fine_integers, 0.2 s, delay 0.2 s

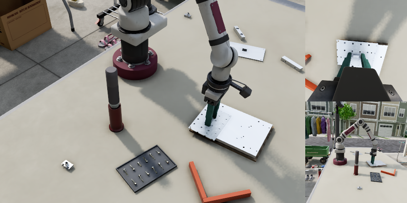R 390 -82 35, -2 0 -100, -10 100 0, 30. Camera 716 -785 821, -45 57 -69, 77 63 1
38978,-8166,3524,1515,-31163,-60,2973

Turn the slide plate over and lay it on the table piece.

38977,-8165,3505,1509,-31171,-64,0
